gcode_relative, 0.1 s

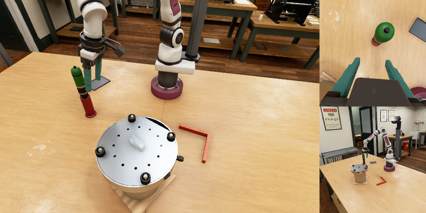R 262 -251 196, -1 -23 -97, -100 5 0, 60. Camera 715 33 552, -72 -6 -69, -13 99 5

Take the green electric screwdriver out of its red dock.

G91 G1 X-3.5 Y-4.1 Z-0.7 A-2.5 B0.1 C0.0 S60.1
